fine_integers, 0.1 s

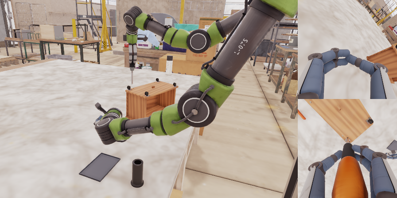R 762 -176 348, -2 -1 -100, -68 73 0, 19, tips 0 -18 145, 12 19 146, -12 18 146. L 701 130 128, 81 -40 -42, -17 -86 49, 0, tips 0 4 129, 12 -3 130, -12 -5 131. Base. Camera 69 776 565, 48 -80 -35, -85 -53 4
76180,-17556,34760,11393,-29041,100,1939,0,-1801,14470,1151,1891,14633,-1152,1805,14630,70093,13010,12778,22748,1317,12669,0,0,440,12916,1152,-337,13014,-1151,-456,13078,0,0,0

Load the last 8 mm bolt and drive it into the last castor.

76177,-17531,34721,11393,-29046,97,448,0,179,13582,1152,100,13932,-1151,119,13959,70075,13017,12792,22745,1313,12672,0,0,440,12928,1151,-211,12908,-1151,-309,13068,-11,16,5
